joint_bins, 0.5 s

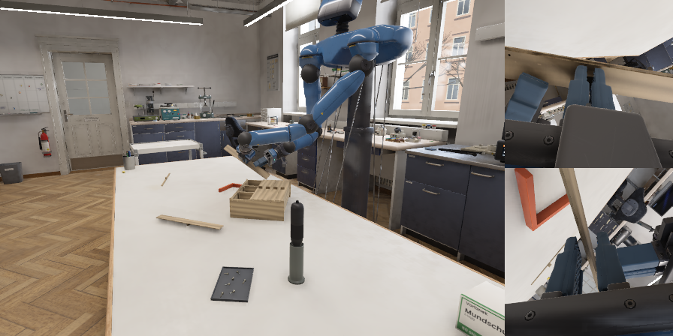R joints -29 -18 104 -55 -34 105, 496 -106 137, 92 -2 -39, 29 72 63, 20. L joints -19 37 48 51 -89 44, 545 -130 165, -29 -72 -63, 56 -66 50, 7. Torso joints 736. Base. Camera 1129 1381 501, -37 -90 -23, -92 38 -2

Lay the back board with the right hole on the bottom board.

115 115 147 125 113 139 53 128 128 128 128 128 128 0 128 128 128 128
